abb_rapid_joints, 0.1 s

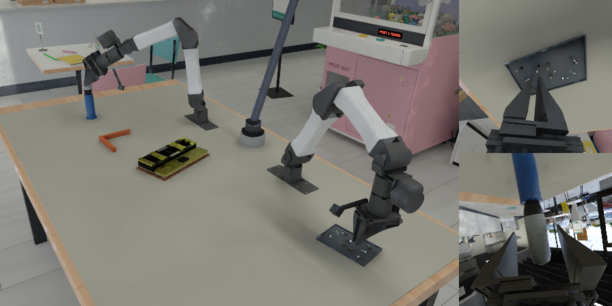R joints -36 6 107 8 90 0, 450 -587 168, 70 -51 -50, 59 81 0, 75. L joints -79 30 85 65 89 78, 180 672 39, 1 -1 -100, -40 -92 1, 11. Camera 965 1171 723, -52 -72 -45, -82 58 3
T_ROB_R: MoveAbsJ [-36.4,5.7,106.9,7.6,90.0,-0.1], vmax, fine, tool0;
T_ROB_R: g_MoveTo 75.0;
T_ROB_L: MoveAbsJ [-78.8,30.2,84.9,65.4,89.4,77.8], vmax, fine, tool0;
T_ROB_L: g_MoveTo 10.7;

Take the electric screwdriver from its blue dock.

T_ROB_R: MoveAbsJ [-36.4,6.7,105.9,7.6,90.0,-0.1], vmax, fine, tool0;
T_ROB_L: g_MoveTo 10.8;
